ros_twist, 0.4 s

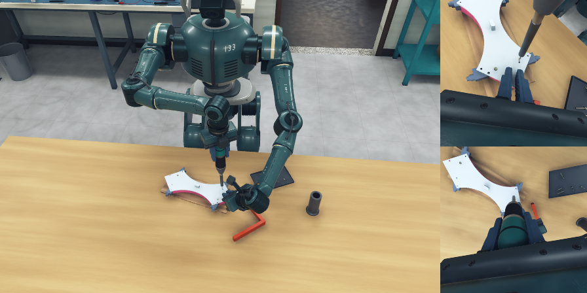R 457 58 224, -1 0 -100, -48 88 1, 36. L 490 82 48, -56 -53 -64, -69 72 0, 8. Base. Camera 1281 192 1123, -69 -11 -72, -12 99 -4

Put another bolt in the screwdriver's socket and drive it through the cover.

right_twist: {linear: {x: 0.002, y: 0.007, z: 0.000}, angular: {x: 0.00, y: 0.00, z: 0.00}}
right_gripper: {position: 0.026}
left_twist: {linear: {x: 0.000, y: 0.000, z: 0.000}, angular: {x: 0.00, y: 0.00, z: 0.00}}
left_gripper: {position: 0.009}
cmd_vel: {linear: {x: 0.000, y: 0.000}, angular: {z: 0.000}}
